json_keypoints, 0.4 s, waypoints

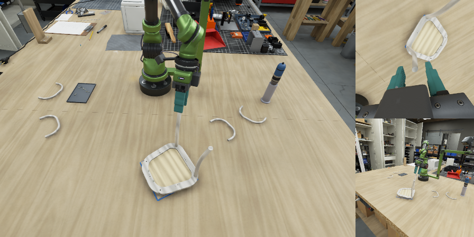R 371 127 219, 26 -7 -96, 93 -25 27, 44. Camera 835 110 656, -68 1 -73, -2 100 3
{"arm": {"points": [339.2, 136.2, 334.1, 341.4, 135.4, 210.0, 400.6, 119.1, 227.5]}}

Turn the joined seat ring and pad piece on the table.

{"arm": {"points": [348.5, 135.6, 304.9, 350.8, 134.8, 180.8, 410.0, 118.5, 198.4]}}
